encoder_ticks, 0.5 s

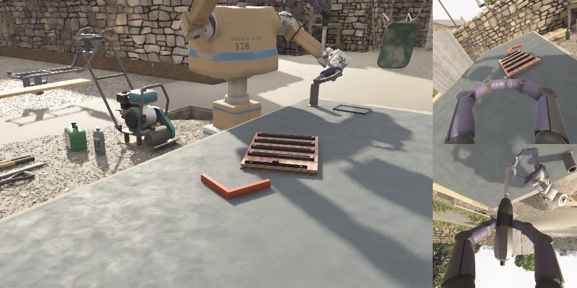R joints 128 16 -85 63 -69 27 4, 527 -42 1190, 37 61 -70, -87 50 -2, 22, tips 0 -20 146, 0 19 144. L joints 49 29 -53 93 -26 2 122, 524 4 933, 44 -89 -15, -86 -36 -36, 0, tips 0 8 129, 0 -6 130. Torso joints 415. Base. Camera 1462 -1262 1196, -75 58 -33, 61 79 0
3506,2234,1079,2766,1262,2359,2099,22,0,-20,146,0,19,144,2609,2383,1447,3106,1756,2068,3431,0,0,8,129,0,-6,130,415,0,0,2048

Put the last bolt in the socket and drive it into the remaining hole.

3505,2236,1081,2770,1263,2357,2100,7,0,12,130,0,-26,114,2570,2262,1498,3008,1780,2119,3571,0,0,5,128,0,0,126,415,0,0,2048
